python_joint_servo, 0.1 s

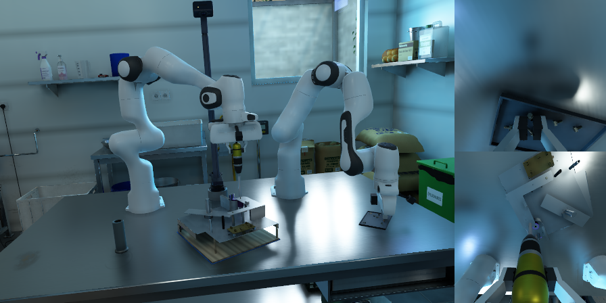R joints 26 -4 29 125 2 57 53, 364 68 315, 2 1 -100, 0 -100 -1, 34. L joints -56 28 15 139 -28 16 -127, 441 637 19, 0 0 -100, 93 -37 0, 6. Camera 1630 -83 572, -98 9 -20, 10 99 -6
right.servo_j([0.449, -0.065, 0.500, 2.185, 0.026, 0.999, 0.931])
right.gripper.move(0.034)
left.servo_j([-0.979, 0.486, 0.267, 2.426, -0.484, 0.277, -2.225])
left.gripper.move(0.006)

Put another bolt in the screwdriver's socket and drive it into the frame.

right.servo_j([0.449, -0.062, 0.501, 2.187, 0.024, 0.997, 0.932])
right.gripper.move(0.024)
left.servo_j([-0.976, 0.491, 0.264, 2.423, -0.487, 0.275, -2.224])
